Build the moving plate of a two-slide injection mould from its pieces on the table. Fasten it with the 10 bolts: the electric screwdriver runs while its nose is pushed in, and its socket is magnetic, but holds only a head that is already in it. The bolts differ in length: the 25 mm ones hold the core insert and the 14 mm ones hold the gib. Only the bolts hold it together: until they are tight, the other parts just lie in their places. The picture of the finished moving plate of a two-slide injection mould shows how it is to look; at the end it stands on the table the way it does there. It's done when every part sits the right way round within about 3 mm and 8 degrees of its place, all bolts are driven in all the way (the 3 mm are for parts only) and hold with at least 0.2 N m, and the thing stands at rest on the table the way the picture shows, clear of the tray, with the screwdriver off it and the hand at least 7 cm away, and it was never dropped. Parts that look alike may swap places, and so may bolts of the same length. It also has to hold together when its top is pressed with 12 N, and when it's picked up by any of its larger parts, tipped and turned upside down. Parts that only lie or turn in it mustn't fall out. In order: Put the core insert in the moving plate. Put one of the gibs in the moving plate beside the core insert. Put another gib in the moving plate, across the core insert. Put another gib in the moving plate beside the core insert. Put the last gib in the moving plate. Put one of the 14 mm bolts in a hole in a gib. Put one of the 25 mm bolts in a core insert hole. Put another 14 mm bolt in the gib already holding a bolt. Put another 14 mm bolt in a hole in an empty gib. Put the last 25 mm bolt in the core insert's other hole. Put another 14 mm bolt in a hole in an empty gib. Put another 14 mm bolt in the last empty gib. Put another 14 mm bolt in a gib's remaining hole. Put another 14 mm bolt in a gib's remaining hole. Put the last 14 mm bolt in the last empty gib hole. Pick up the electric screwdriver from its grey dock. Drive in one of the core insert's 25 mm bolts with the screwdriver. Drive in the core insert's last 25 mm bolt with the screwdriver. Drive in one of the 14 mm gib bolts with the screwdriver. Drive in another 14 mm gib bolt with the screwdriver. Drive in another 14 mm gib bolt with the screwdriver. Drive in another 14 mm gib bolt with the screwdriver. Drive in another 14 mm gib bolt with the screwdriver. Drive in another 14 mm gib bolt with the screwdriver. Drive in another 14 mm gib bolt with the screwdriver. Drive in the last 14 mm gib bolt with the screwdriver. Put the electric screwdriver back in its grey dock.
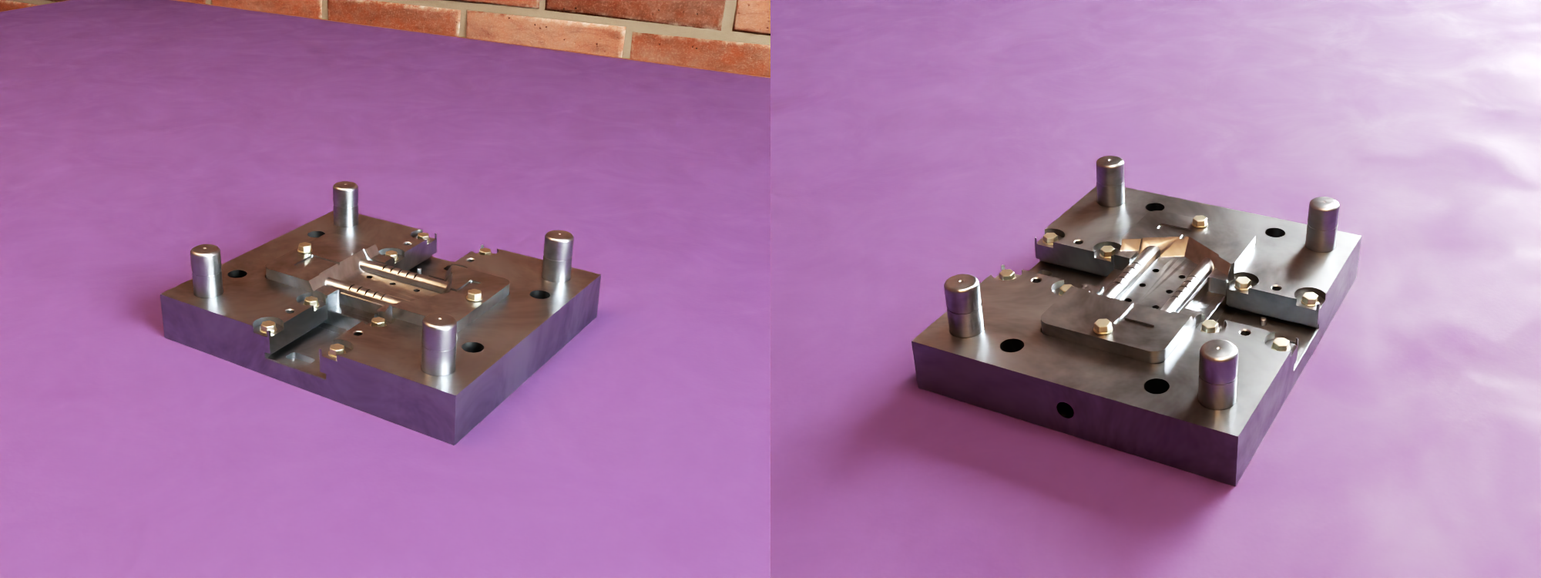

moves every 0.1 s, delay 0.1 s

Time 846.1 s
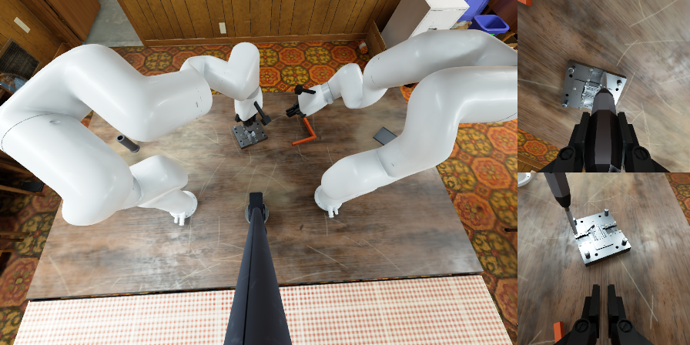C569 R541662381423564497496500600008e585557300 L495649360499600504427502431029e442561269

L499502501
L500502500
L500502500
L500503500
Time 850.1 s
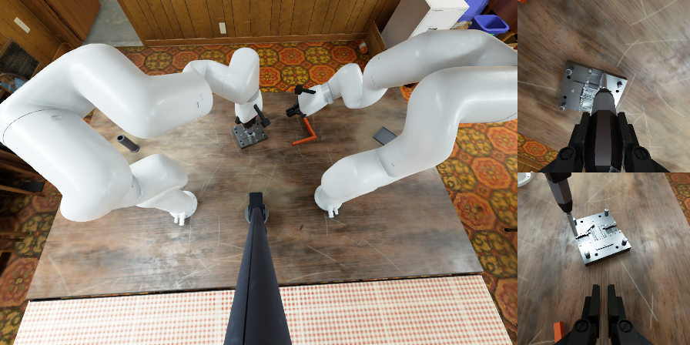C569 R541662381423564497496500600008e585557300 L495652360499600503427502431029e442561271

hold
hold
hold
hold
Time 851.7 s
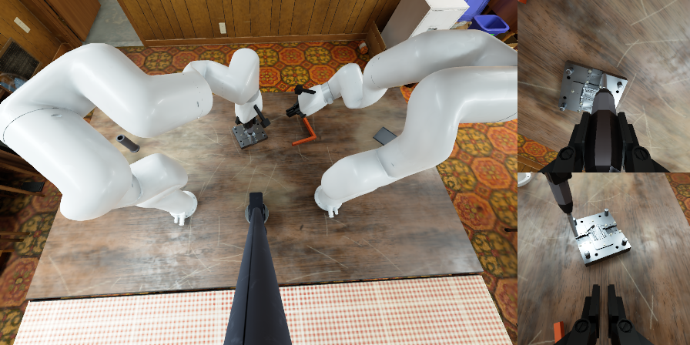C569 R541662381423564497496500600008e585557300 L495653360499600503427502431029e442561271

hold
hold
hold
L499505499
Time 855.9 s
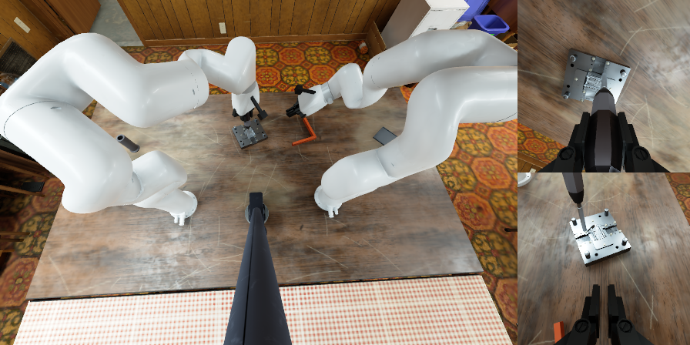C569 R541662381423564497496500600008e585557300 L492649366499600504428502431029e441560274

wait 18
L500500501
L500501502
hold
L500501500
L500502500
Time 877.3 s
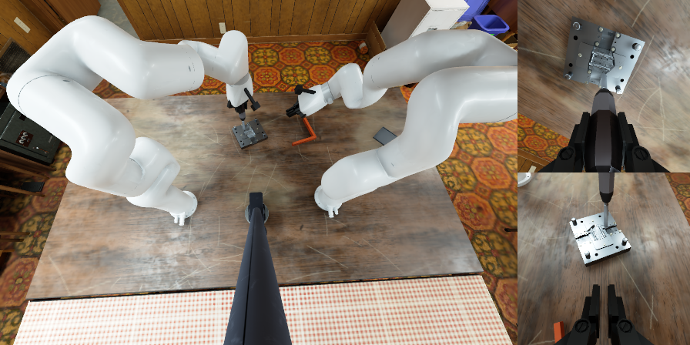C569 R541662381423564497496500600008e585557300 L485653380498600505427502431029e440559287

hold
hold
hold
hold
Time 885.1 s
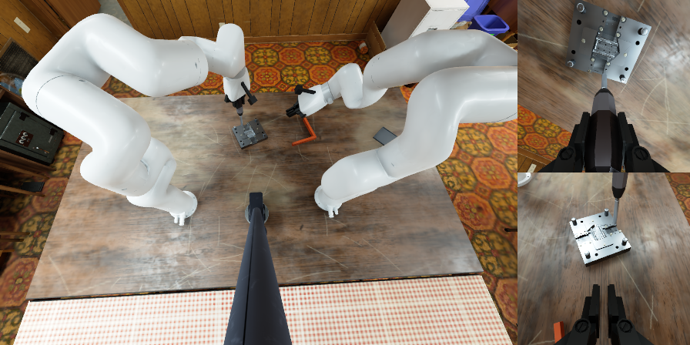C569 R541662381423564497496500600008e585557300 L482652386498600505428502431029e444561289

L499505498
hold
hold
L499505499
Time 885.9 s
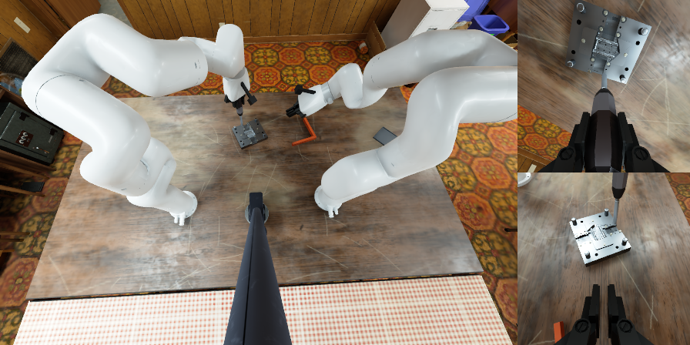C569 R541662381423564497496500600008e585557300 L482652387498600505428502431029e444561289

hold
hold
hold
hold
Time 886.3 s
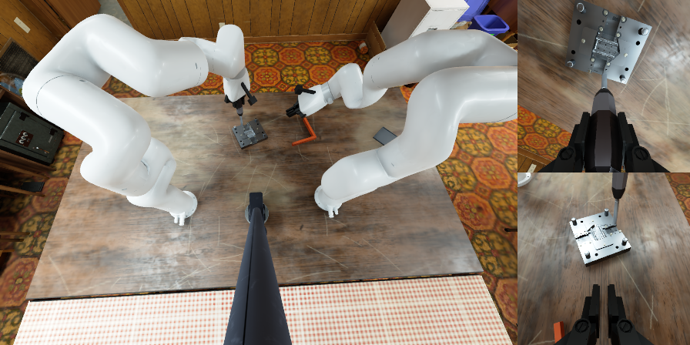C569 R541662381423564497496500600008e585557300 L482653386498600505428502431029e444561289

hold
L499506499
hold
hold
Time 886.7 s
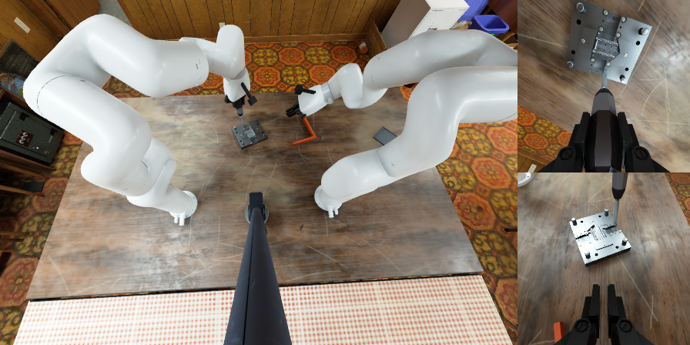C569 R541662381423564497496500600008e585557300 L482653387498600505428502431029e444561289

hold
hold
hold
hold
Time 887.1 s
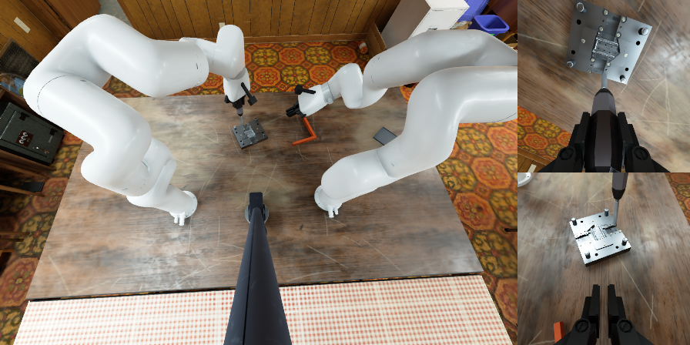C569 R541662381423564497496500600008e585557300 L482653386498600505428502431029e444561289

hold
L499506499
hold
hold
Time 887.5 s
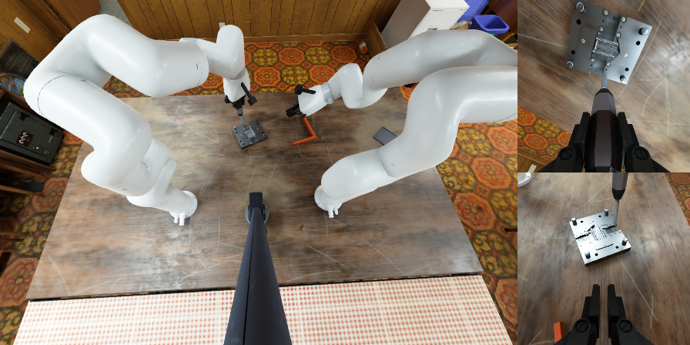C569 R541662381423564497496500600008e585557300 L482653387498600505428502431029e445561289

L500506498
hold
hold
hold
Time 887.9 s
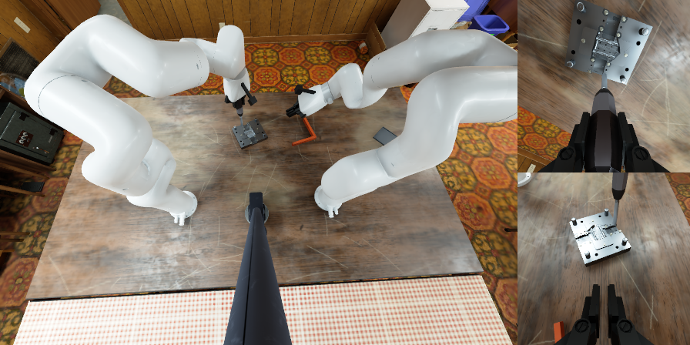C569 R541662381423564497496500600008e585557300 L482653387498600505428502430029e445561289

hold
hold
hold
hold
hold
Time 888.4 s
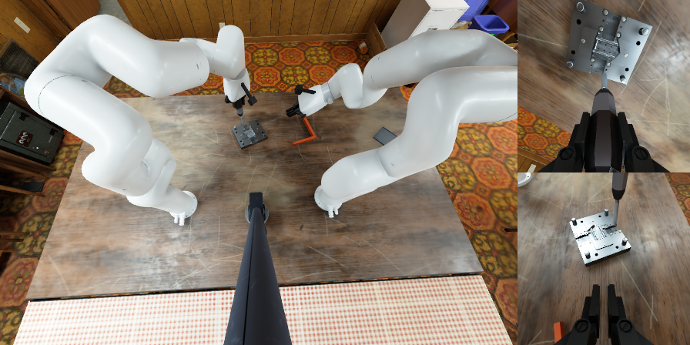C569 R541662381423564497496500600008e585557300 L482653387498600505428502431029e445561289

hold
hold
hold
hold
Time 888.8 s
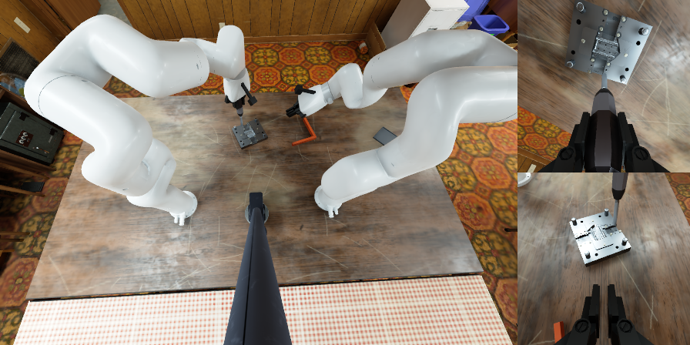C569 R541662381423564497496500600008e585557300 L482653387498600505428502431029e445561289

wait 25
L499505498
L499504498
L499503499
L500501500
L501498500
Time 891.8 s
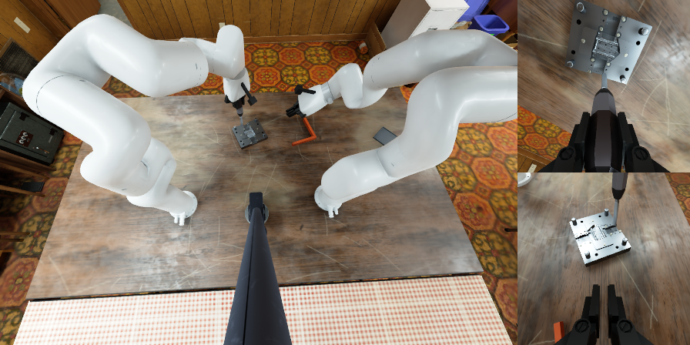C569 R541662381423564497496500600008e585557300 L482652387498600505428502431029e444561289

L501496500
L500494501
L500491501
L502488502
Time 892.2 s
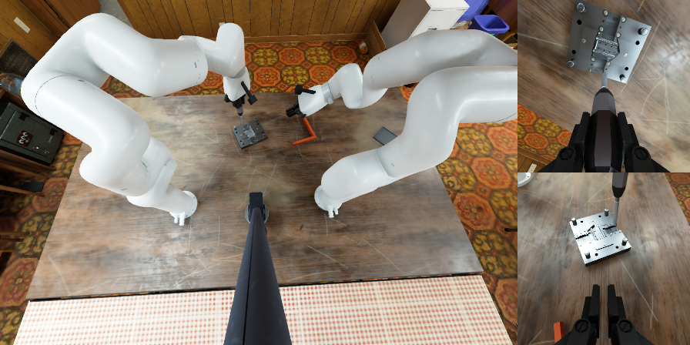C569 R541662381423564497496500600008e585557300 L482650387498600505428502431029e443561289

L506492502
L510493505
L513497506
L515499508
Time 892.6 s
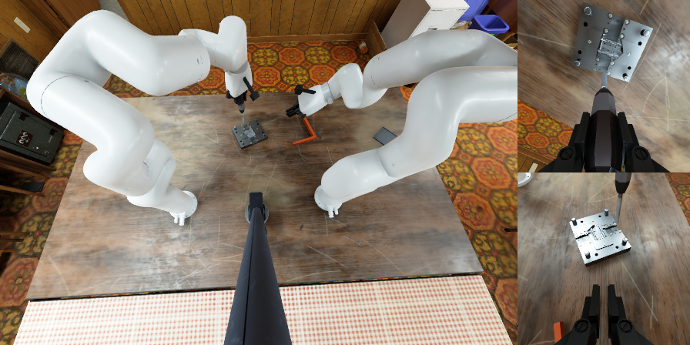C569 R541662381423564497496500600008e585557300 L486648389498600505428502431029e447562289

L513502506
L509503505500500500500
L504502503
L502501501
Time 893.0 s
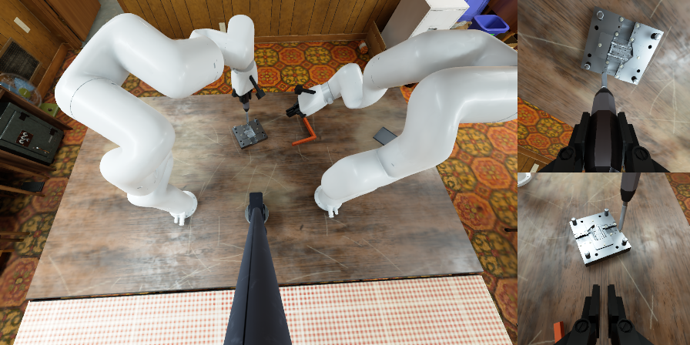C569 R541662381423564497496500600008e585557300 L490649391498600504428501431029e453565291

hold
hold
hold
hold
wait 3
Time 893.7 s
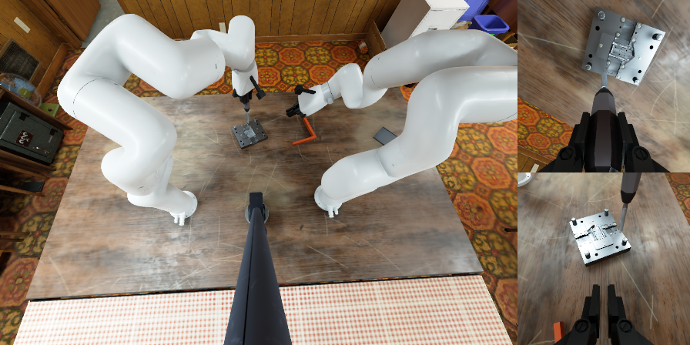C569 R541662381423564497496500600008e585557300 L490649391498600505428502431029e453565291

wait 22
L500500500
L500501500
L500502500
L500502500
hold
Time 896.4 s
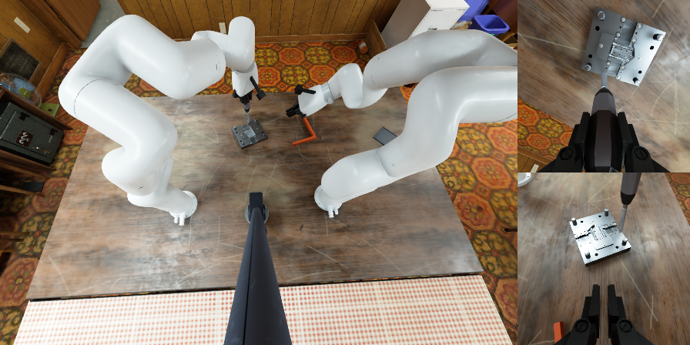C569 R541662381423564497496500600008e585557300 L490650391498600505428502431029e453565291

L499501500
L499502500
L499503500
L499504500
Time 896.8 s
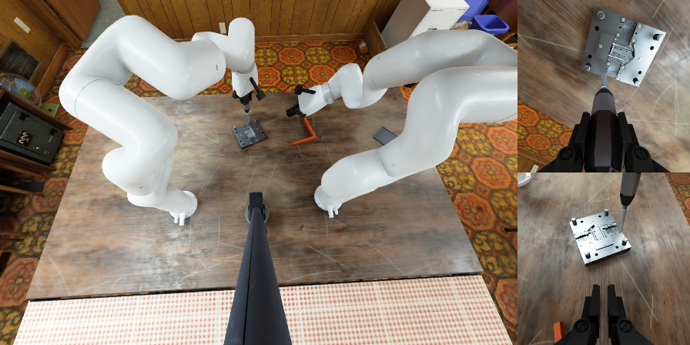C569 R541662381423564497496500600008e585557300 L490651391498600504428502431029e453565291

L499505499
L499506499
L499506499
L499506499
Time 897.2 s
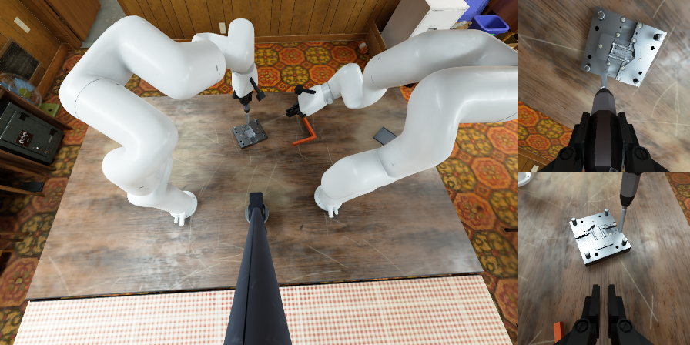C569 R541662381423564497496500600008e585557300 L490651391498600504428502431029e453565291

hold
L499506499
hold
L499506499
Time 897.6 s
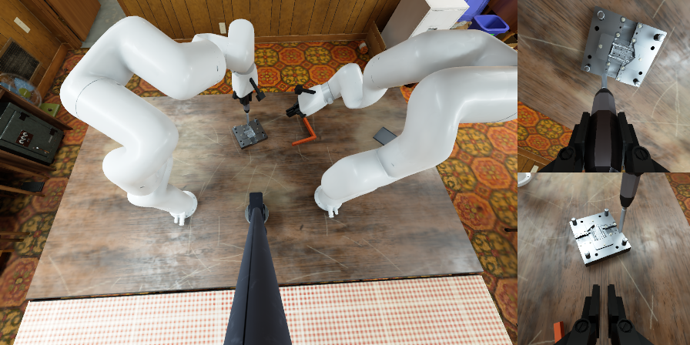C569 R541662381423564497496500600008e585557300 L490652391498600504427502431029e453565291

L499506499
hold
L499506499
hold
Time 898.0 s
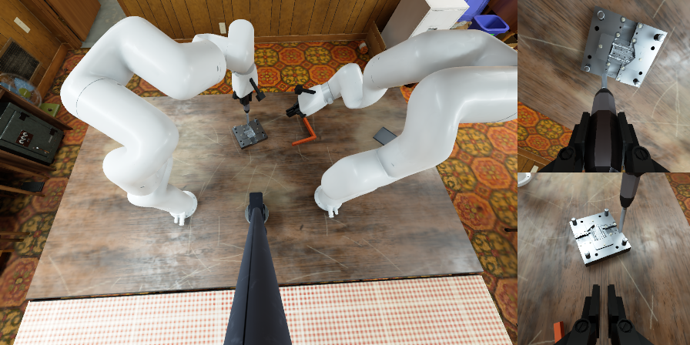C569 R541662381423564497496500600008e585557300 L490652391498600504428502431029e454565291

L500506499
hold
L499506499
hold
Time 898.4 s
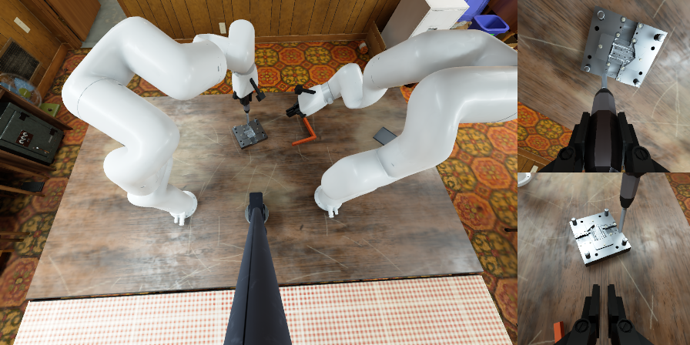C569 R541662381423564497496500600008e585557300 L490652391498600504427501431029e454565291

hold
L499506498
hold
hold
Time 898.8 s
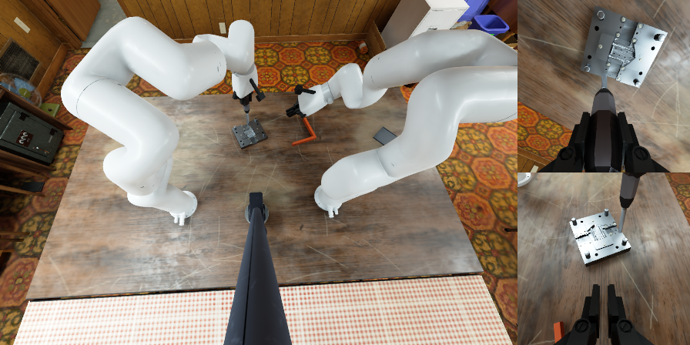C569 R541662381423564497496500600008e585557300 L490652390498600504428502431029e454565291

L499506499
hold
hold
hold
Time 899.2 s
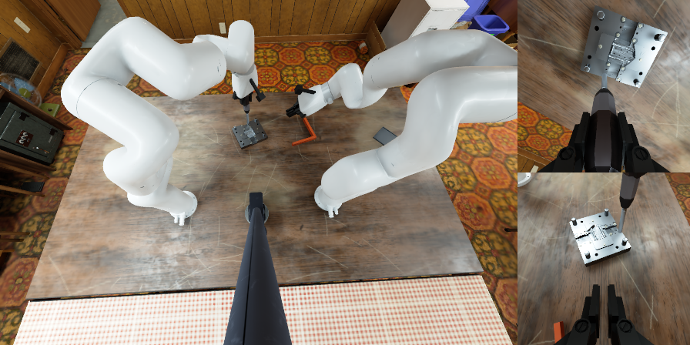C569 R541662381423564497496500600008e585557300 L490652391498600504428502431029e454565291

hold
hold
hold
L499506499
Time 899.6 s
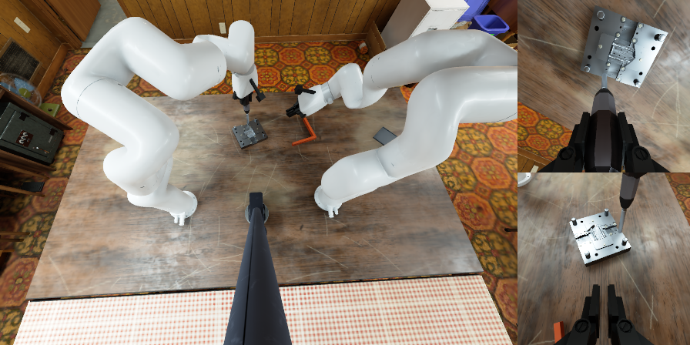C569 R541662381423564497496500600008e585557300 L490652391498600504428502431029e454565291

hold
L499506499
hold
L499506499
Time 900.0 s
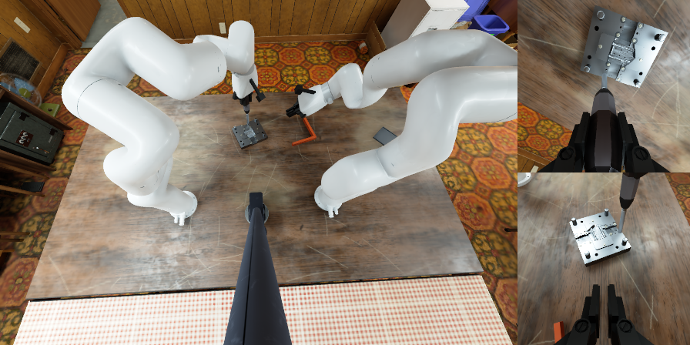C569 R541662381423564497496500600008e585557300 L490652391498600504427502431029e454565291

hold
hold
hold
L499506498
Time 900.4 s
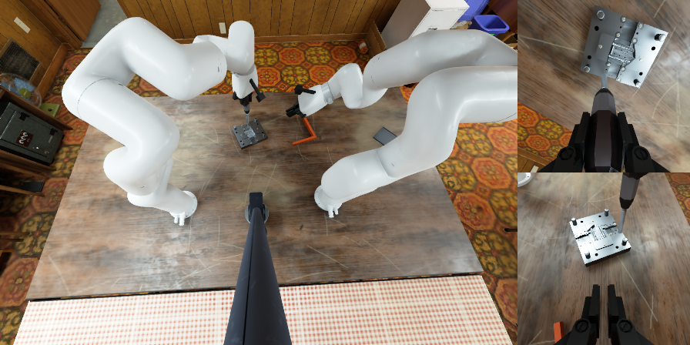C569 R541662381423564497496500600008e585557300 L490653391498600504427502431029e454565291

hold
L499506499
L499506499
hold
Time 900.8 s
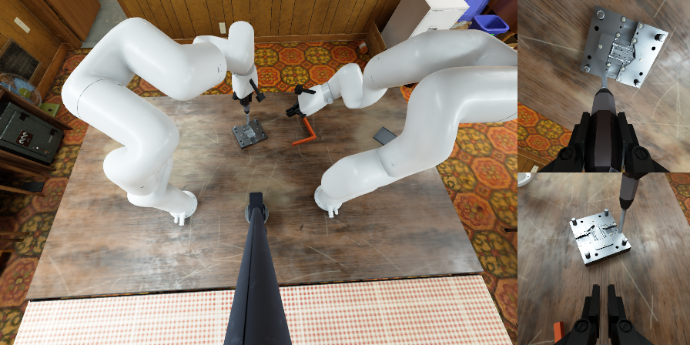C569 R541662381423564497496500600008e585557300 L490653391498600504428502431029e454565291

L499507499
hold
hold
hold
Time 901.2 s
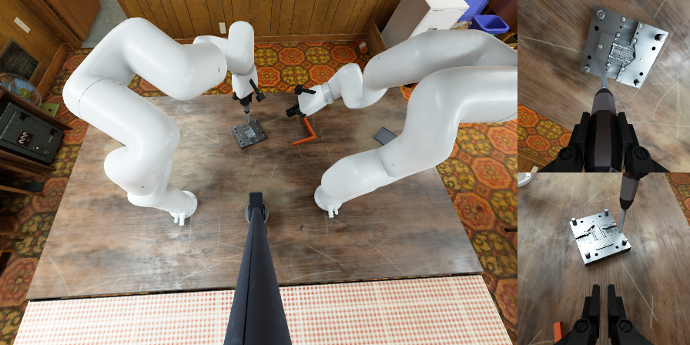C569 R541662381423564497496500600008e585557300 L490653391498600504428502431029e454565291

hold
hold
hold
hold
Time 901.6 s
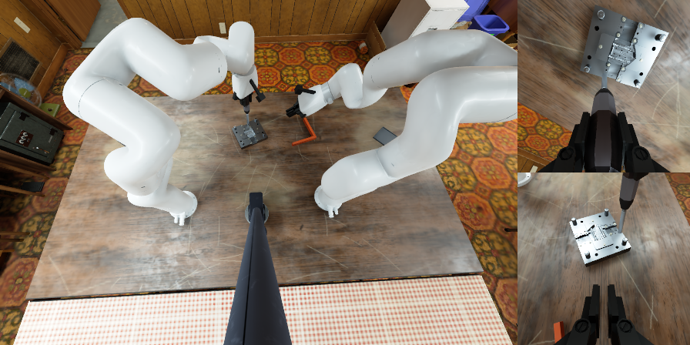C569 R541662381423564497496500600008e585557300 L490653391498600504428502431029e454565291

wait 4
L499505499
L499504499
L500502499
L500500500
L499498500
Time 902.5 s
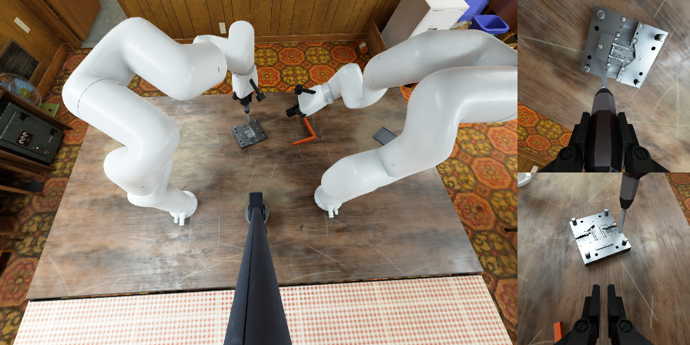C569 R541662381423564497496500600008e585557300 L490652391498600504428501431029e454565291

L499497500
L499494501
L500490501501500501500
L501488500
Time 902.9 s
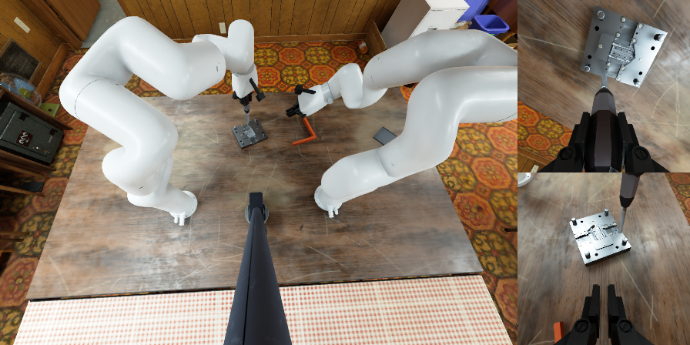C569 R541662381423564497496500600008e585557300 L490650391498600505428502431029e453565291

L503492494
L505495490
L506497487
L507500486
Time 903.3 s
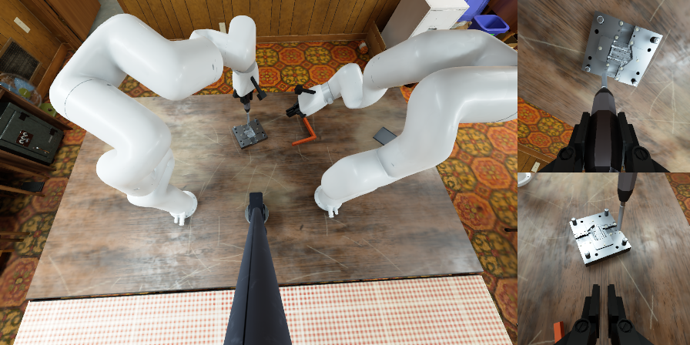C569 R541662381423564497496500600008e585557300 L492648387498600506428502431029e450563289

L506501490
L503502494
L501502497
L501501499
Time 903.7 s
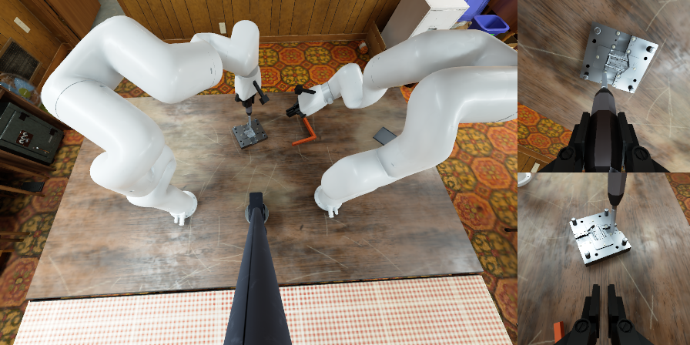C569 R541662381423564497496500600008e585557300 L493649384497600505428502431029e449563287

L500500500
hold
L500500500
hold
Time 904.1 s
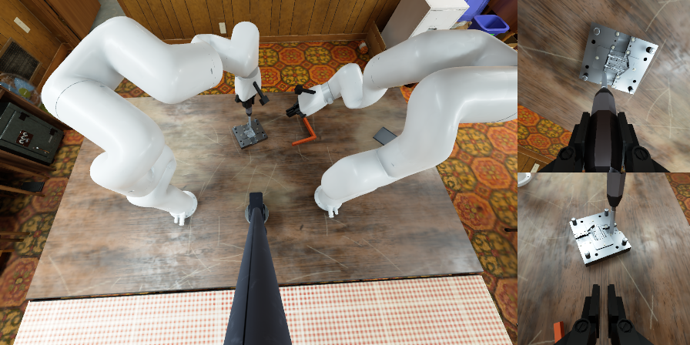C569 R541662381423564497496500600008e585557300 L493649384498600505428502431029e449563287

hold
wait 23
L501501500
L501502500
L500502500
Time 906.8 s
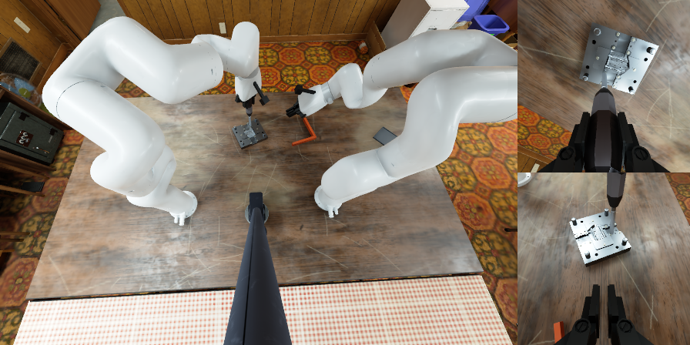C569 R541662381423564497496500600008e585557300 L494650384497600505427502431029e450563287

L499502500
L499503499
L499504498
L499505498
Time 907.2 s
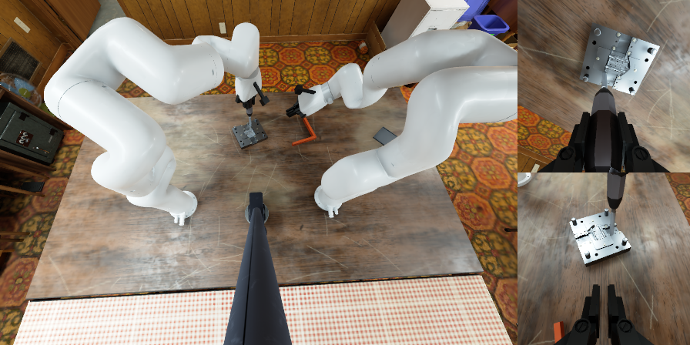C569 R541662381423564497496500600008e585557300 L494650384498600505428502431029e450563287

L499506498
L499507498
L499507498
L498507498
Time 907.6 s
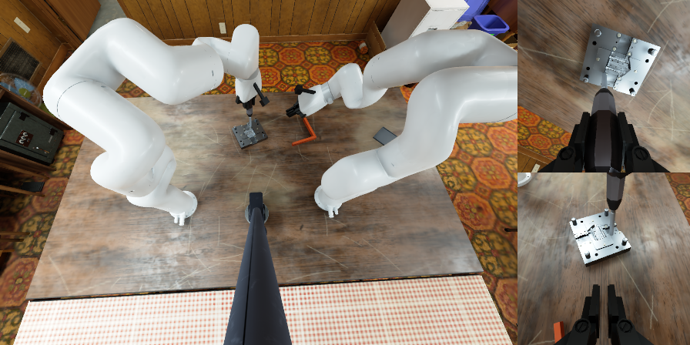C569 R541662381423564497496500600008e585557300 L494651384498600505427503431029e450563288

L497507499
hold
hold
L499507498
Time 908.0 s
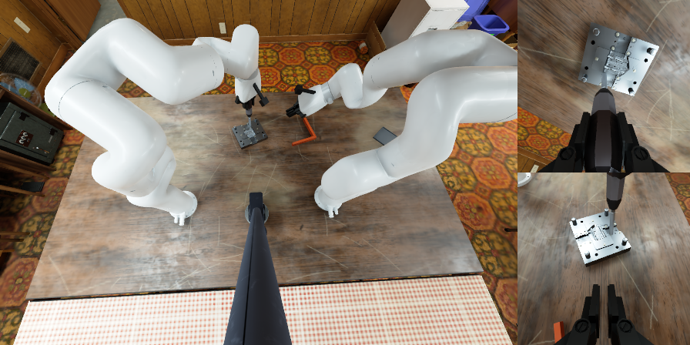C569 R541662381423564497496500600008e585557300 L493652384497600505428502431029e450563287

L499506499
hold
hold
hold
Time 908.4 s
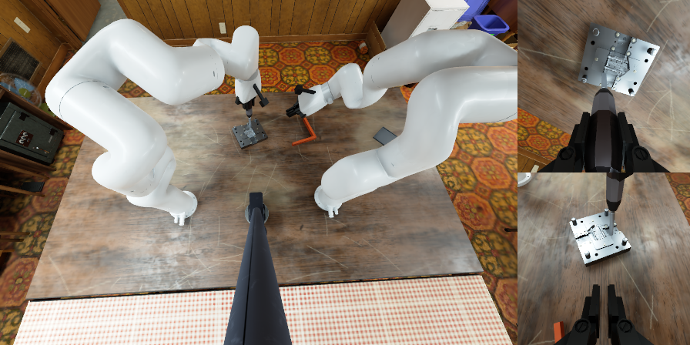C569 R541662381423564497496500600008e585557300 L493652384498600505427502431029e450563288

L500506499
hold
hold
L500506498
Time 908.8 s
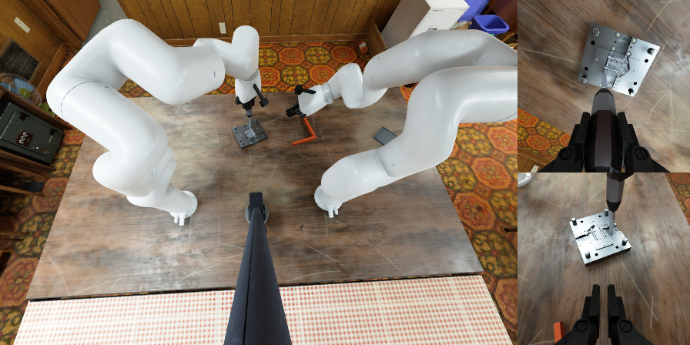C569 R541662381423564497496500600008e585557300 L493652384498600505428502431029e451563288

hold
hold
hold
L499506498
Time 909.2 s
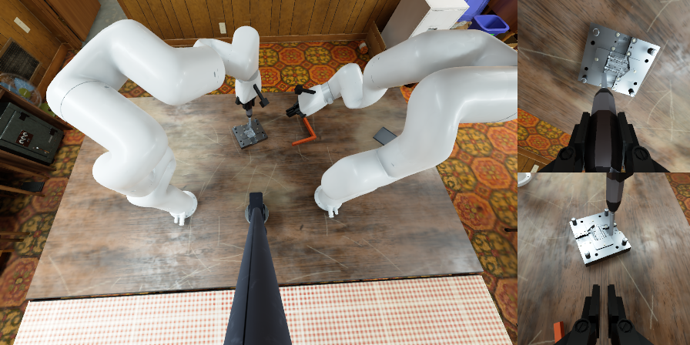C569 R541662381423564497496500600008e585557300 L493652384497600505427502431029e451563288

hold
hold
hold
hold
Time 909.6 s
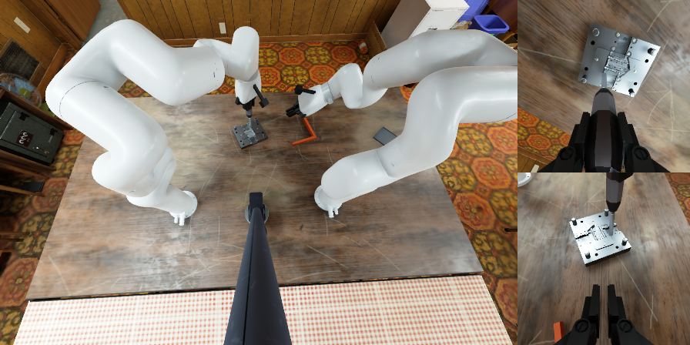C569 R541662381423564497496500600008e585557300 L493652384498600505428502431029e450563288

L499506499
L499506499
hold
L500506498
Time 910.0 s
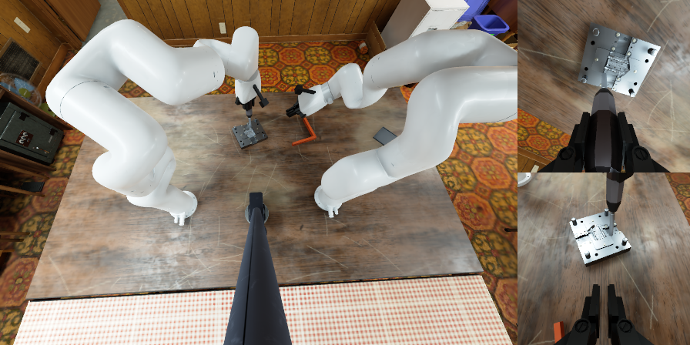C569 R541662381423564497496500600008e585557300 L493652384498600505428502431029e450563288

hold
hold
hold
hold
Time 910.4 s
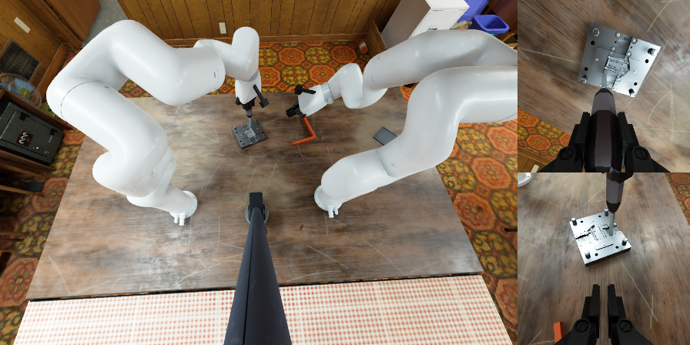C569 R541662381423564497496500600008e585557300 L493652384498600505427502431029e451563288

hold
hold
hold
hold
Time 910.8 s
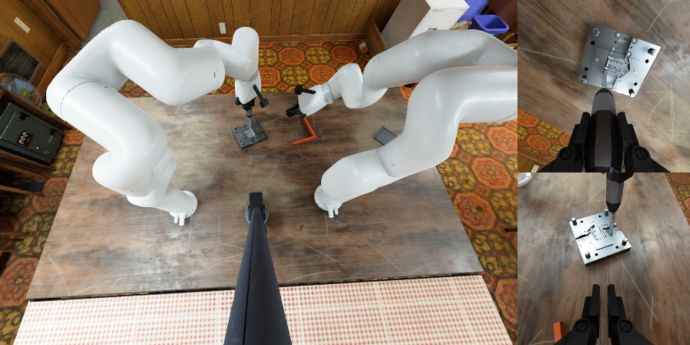C569 R541662381423564497496500600008e585557300 L493653384498600505427502431029e451563288

hold
L500506499
hold
hold
